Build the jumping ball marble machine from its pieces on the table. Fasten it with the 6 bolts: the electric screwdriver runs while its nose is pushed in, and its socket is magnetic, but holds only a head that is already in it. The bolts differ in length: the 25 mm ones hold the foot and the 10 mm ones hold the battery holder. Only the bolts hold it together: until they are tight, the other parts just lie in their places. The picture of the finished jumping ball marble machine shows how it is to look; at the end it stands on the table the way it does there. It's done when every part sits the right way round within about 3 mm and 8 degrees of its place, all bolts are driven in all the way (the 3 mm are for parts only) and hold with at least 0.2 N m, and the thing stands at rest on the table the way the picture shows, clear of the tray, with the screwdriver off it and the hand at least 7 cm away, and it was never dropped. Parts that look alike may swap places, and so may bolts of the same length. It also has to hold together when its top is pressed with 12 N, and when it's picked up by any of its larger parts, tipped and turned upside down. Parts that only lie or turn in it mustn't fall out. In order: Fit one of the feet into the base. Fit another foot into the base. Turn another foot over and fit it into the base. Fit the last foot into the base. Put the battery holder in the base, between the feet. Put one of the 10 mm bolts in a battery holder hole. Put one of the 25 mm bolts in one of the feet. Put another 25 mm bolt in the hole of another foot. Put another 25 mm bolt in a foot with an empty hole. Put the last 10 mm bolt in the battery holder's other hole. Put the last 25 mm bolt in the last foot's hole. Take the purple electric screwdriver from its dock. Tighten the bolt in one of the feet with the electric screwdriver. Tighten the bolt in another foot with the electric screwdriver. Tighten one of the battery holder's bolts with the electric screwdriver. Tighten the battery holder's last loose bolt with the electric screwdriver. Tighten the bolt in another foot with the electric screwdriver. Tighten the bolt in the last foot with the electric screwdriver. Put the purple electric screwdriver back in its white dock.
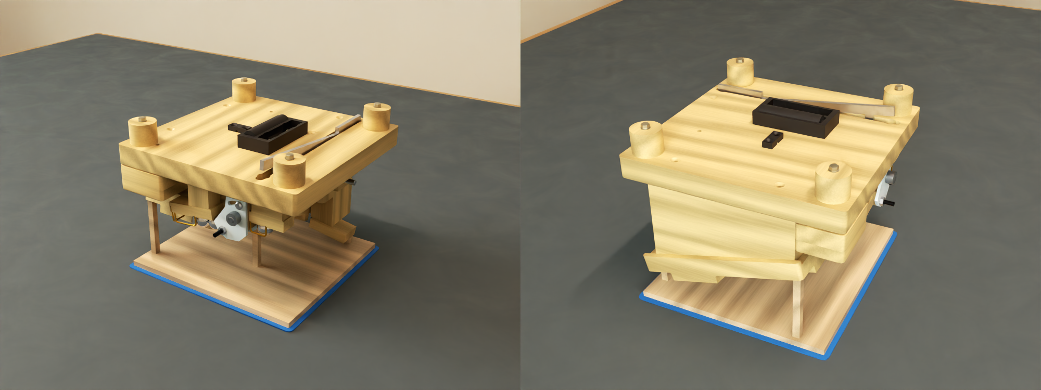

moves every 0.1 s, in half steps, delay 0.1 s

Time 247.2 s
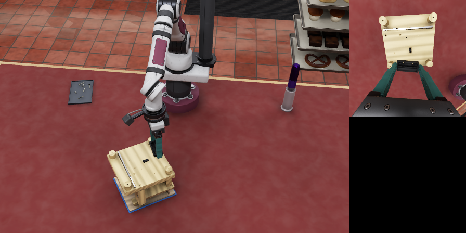C544 R480762477499600504469496595058

R424530479498482504500
R453544487498486504500
R475546495500492503500
R492536499
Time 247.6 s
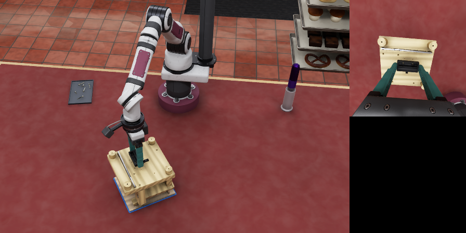C544 R466770474497600503458496591058

R498520501
R500508500
hold
hold
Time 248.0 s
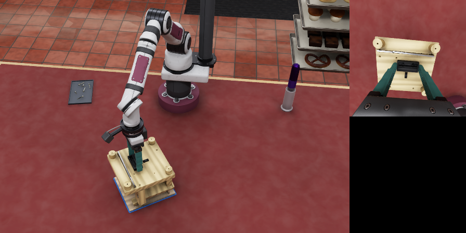C544 R466773474497600503458496591058

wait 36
R500504500499500498500
R498508501499500496500
R498510501
hold
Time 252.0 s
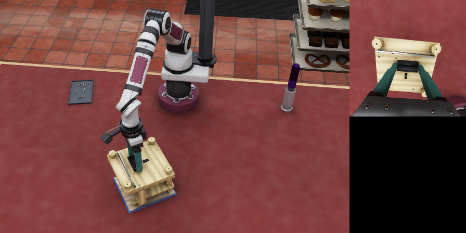C544 R465775474499600503458497591058

R501504502
hold
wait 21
R500502500500500500515
R500502500500500500508
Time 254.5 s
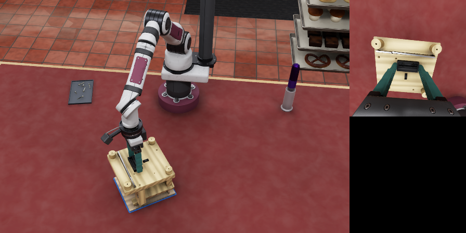C544 R465775474498600503458497591058

hold
hold
hold
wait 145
R500496500
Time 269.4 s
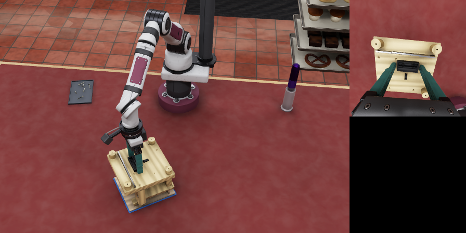C544 R465775474498600503458497591066

R500486500
R497472505500502500500
R492458512500506500500
R481452528500512500460
